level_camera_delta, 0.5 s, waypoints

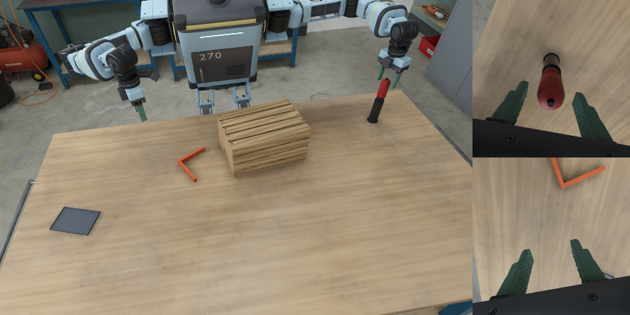R -369 665 858, 0 100 1, 48 1 -88, 52. L 585 724 1087, 0 100 0, 48 0 -88, 62. Base. Camera 931, -3 73 69, 100 4 0

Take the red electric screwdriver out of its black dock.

R500500500 L499533500500500500500 B500500500
